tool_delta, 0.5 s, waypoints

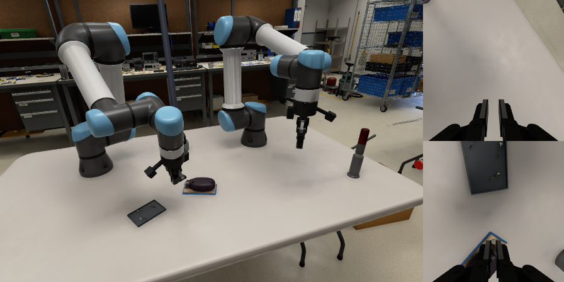R -150 467 691, -10 93 35, -60 -34 72, 6. L 302 357 738, 1 100 0, -39 0 -92, 14. Camera 581, -2 43 91, 100 4 0

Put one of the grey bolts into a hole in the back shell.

R368483517514565523494 L500500500500500500500
